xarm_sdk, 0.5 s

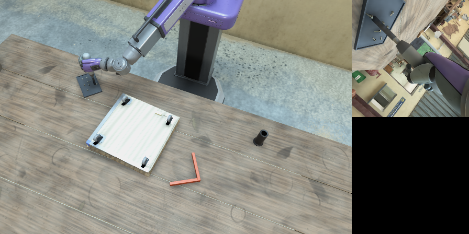R 544 -421 152, -52 -85 -4, 84 -51 -18, 0, tips 36 65 102, 19 32 74, 6 29 74, -9 26 69, -20 27 70. Base. Camera 1275 283 1107, -51 -14 -85, -35 94 5
arm.set_servo_cartesian([544.4, -420.5, 151.8, -103.3, 79.3, 135.5])
arm.set_gripper_position(0)
arm.move_thumb(35.5, 65.4, 102.0)
arm.move_index(18.6, 32.1, 74.5)
arm.move_middle(5.6, 29.1, 73.7)
arm.move_ring(-8.6, 25.9, 68.6)
arm.move_little(-19.9, 27.1, 70.2)
base.move(0.0, 0.0, 0.0)

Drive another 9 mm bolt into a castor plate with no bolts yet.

arm.set_servo_cartesian([541.7, -416.7, 156.8, -105.3, 79.2, 133.6])
arm.set_gripper_position(2)
arm.move_thumb(34.4, 67.5, 101.1)
arm.move_index(19.1, 31.8, 73.0)
arm.move_middle(5.4, 29.0, 74.3)
arm.move_ring(-8.5, 28.1, 50.8)
arm.move_little(-16.8, 27.1, 50.2)
